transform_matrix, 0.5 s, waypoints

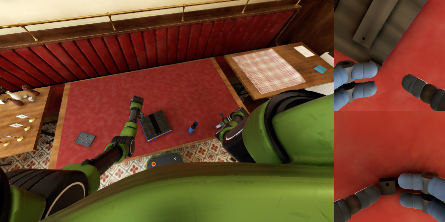R 299 -561 769, 1 0 -100, 16 -99 0, 19, tips 0 -19 129, 12 18 131, -12 18 131. L 506 146 824, 0 -1 -100, -64 77 -1, 26, tips 0 22 130, 12 -21 130, -12 -21 130. Base. Camera 95 -16 1737, 43 -10 -90, -23 -97 0
right matrix: 0.987 0.159 0.009 0.299 0.159 -0.987 -0.002 -0.561 0.009 0.004 -1.000 0.769; gripper: 0.019; thumb: 0.000 -0.019 0.129; index: 0.012 0.018 0.131; middle: -0.012 0.018 0.131
left matrix: -0.766 -0.643 0.005 0.506 -0.643 0.766 -0.009 0.146 0.002 -0.010 -1.000 0.824; gripper: 0.026; thumb: 0.000 0.022 0.130; index: 0.012 -0.021 0.130; middle: -0.012 -0.021 0.130
base: 0.000 0.000 0.000

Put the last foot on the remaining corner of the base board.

right matrix: 0.986 0.164 0.008 0.299 0.164 -0.986 -0.004 -0.561 0.007 0.005 -1.000 0.765; gripper: 0.011; thumb: 0.000 -0.014 0.130; index: 0.012 0.013 0.131; middle: -0.012 0.013 0.131
left matrix: -0.766 -0.643 0.004 0.506 -0.643 0.766 -0.010 0.146 0.003 -0.010 -1.000 0.824; thumb: 0.000 0.022 0.129
